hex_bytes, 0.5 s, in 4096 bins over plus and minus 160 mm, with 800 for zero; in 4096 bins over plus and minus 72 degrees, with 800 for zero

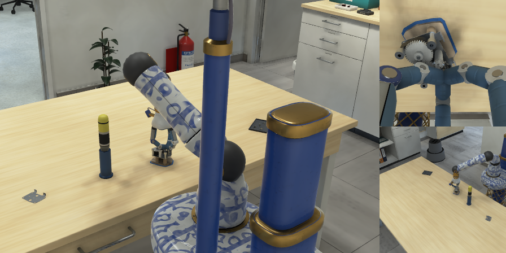R -56 829 1540, 11 99 -4, 97 -10 23, 0, tips 0 -6 133, 6 4 133, -6 3 134. Base. Camera 884, 1 43 90, 100 -3 0

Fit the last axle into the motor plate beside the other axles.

800800800800800800F7C8007BD80C8368218127BB82981A800800800
